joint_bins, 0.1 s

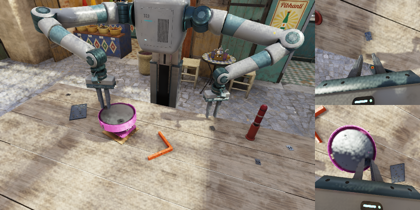R joints 93 33 -111 115 -96 71 68, 524 -134 149, 0 0 -100, 25 -97 0, 22. L joints 33 84 -83 141 -135 65 93, 260 401 36, 0 0 -100, 45 -89 0, 36. Torso joints 761. Base. Camera 1132 358 698, -76 -26 -59, -33 94 2

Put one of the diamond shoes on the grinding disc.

127 127 129 124 129 128 125 32 128 128 128 128 128 128 128 72 128 128 128 128
